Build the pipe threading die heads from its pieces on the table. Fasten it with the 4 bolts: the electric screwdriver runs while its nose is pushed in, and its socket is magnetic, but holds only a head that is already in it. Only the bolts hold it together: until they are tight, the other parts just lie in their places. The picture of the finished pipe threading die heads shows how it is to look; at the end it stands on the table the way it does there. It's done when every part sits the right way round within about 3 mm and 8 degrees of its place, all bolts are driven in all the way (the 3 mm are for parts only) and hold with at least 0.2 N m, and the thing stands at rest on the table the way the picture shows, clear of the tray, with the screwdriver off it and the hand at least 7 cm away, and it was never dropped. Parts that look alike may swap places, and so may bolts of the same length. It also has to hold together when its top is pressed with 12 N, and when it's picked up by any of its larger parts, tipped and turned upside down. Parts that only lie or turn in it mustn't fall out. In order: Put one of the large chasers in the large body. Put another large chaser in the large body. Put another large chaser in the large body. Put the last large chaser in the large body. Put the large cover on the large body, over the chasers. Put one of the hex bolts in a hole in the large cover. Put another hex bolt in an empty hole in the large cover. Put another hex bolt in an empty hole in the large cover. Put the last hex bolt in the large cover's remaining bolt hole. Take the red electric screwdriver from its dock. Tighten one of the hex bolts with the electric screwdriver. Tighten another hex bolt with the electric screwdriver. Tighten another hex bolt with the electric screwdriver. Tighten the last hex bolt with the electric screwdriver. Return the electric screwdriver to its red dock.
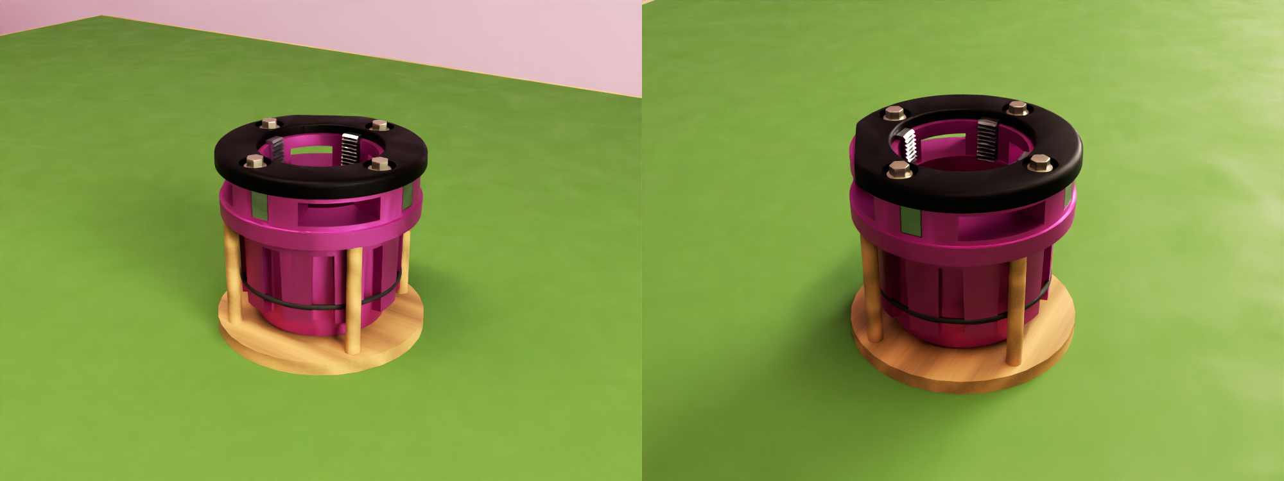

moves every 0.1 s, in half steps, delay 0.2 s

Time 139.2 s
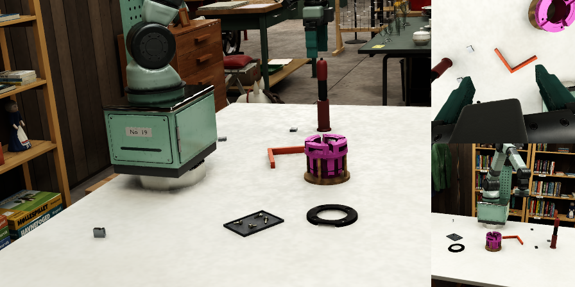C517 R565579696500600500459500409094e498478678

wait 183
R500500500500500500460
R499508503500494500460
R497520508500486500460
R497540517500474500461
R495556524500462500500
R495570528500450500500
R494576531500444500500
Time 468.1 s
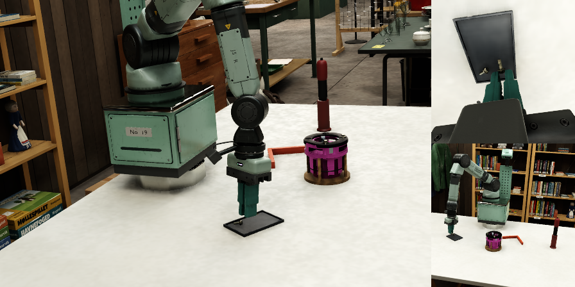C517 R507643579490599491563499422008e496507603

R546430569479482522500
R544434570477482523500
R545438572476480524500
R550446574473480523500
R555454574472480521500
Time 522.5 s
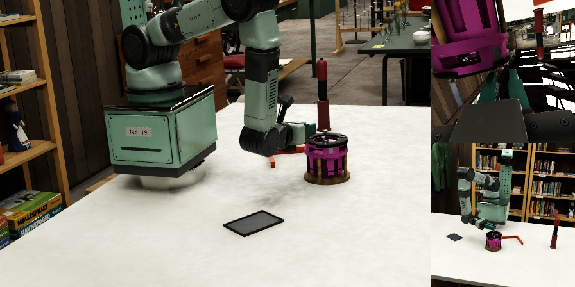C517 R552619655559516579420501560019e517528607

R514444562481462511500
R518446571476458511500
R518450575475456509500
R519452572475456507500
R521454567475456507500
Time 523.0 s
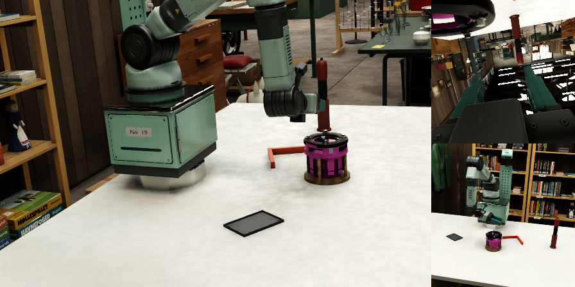C517 R555606668535532588407502536062e519508625

R520454565473456503500
R517460567472456501500
R516462570473456499500
R517464569475456498500
R516468565476458495500
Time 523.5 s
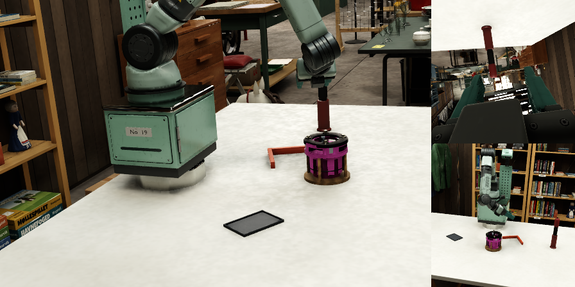C517 R560595686498553585400501497062e518495647

R514470566475460494500
R515474568476460491500
R517476569477458488500
R518480571477456488500
R519482577476452485500
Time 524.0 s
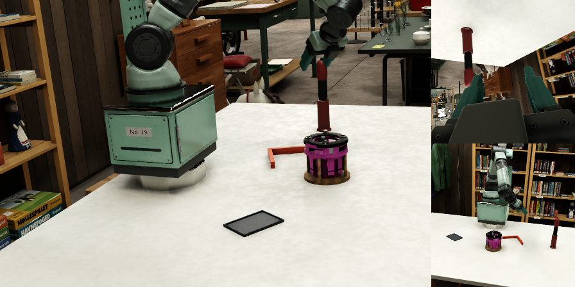C517 R564587703473571565408501460062e517492665

R519488577477452482500
R519488577478452481500
R521492581481450478500
R521496581482450475500
R520500583483448472500
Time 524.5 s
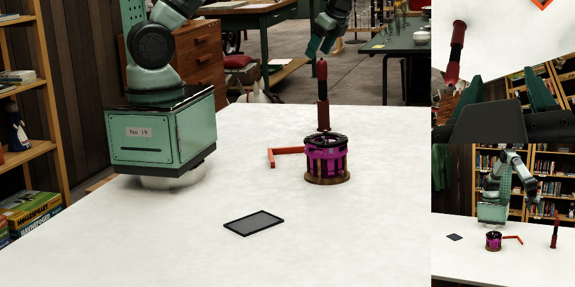C517 R568582722463586534433500426062e519496682

R521504587486446469500
R521510587490444467500
R521516587492446466500
R520518585494450468500
R521520581496452471500
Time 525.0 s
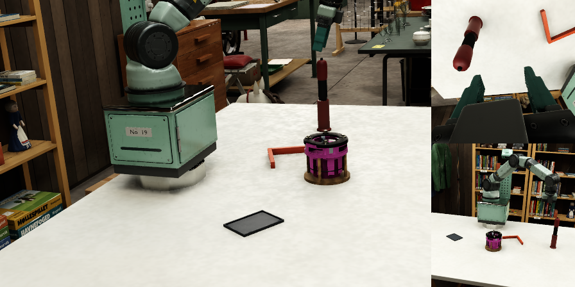C517 R574583744477597507474501403062e519503701

R519516562498462477500
R512512541499474483500
R506508519500488491500
R501504508
R503500501502500499500
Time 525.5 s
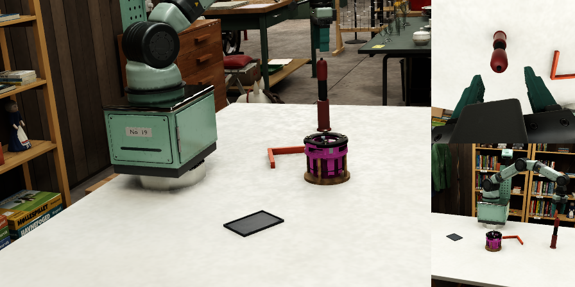C517 R578587761498600499511499401062e517509712

hold
hold
hold
hold
hold
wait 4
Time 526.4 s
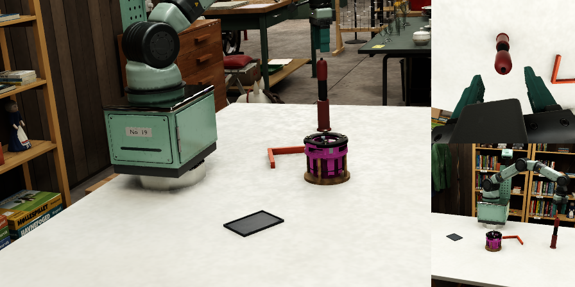C517 R578587762500600500513500401062e516510713

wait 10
R499502498
R499506498
R499514498
R500520500
R500528500
R500536500
R497546499
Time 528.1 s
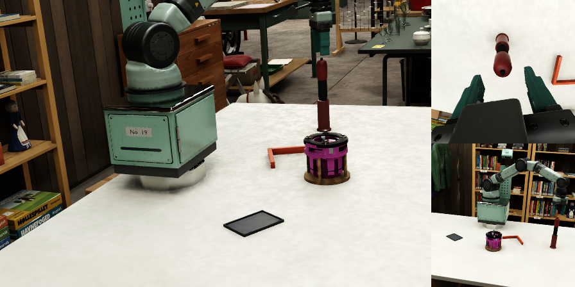C517 R578590762500600500513500401062e517510713

R496550502
R498552501
R500552500e504520514
R501548497
R500544500
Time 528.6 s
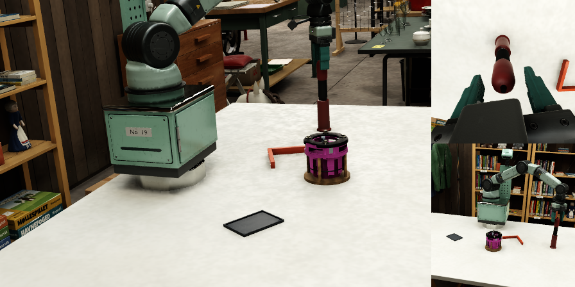C517 R578602762500600500513500401062e518514714

R502536499
R502526499
R500514500
hold
hold
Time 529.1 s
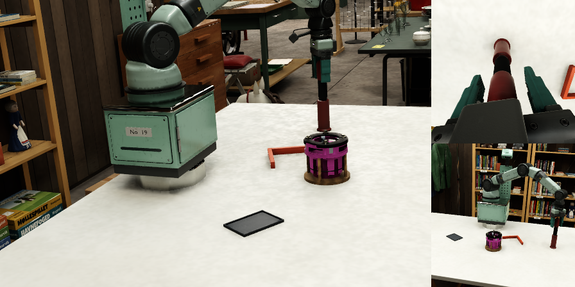C517 R578612762500600500513500401062e520518716

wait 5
R500502500500500500460
R500502500500500500460
R500500500500500500460
R500500500500500500460
R500500500500500500465
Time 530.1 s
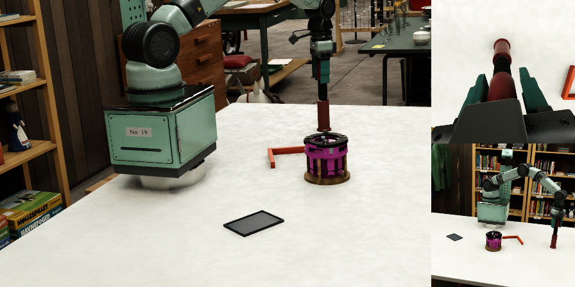C517 R578612762500600500513500401041e520519716

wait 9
R501498497
R501494497
R501486497
R500474500
R499462503
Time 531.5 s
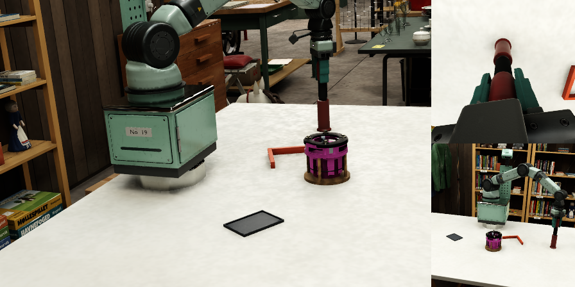C517 R578612762500600501513501401034e520518716

R497446503
R499432503
R498424501
R500418500
R502426499
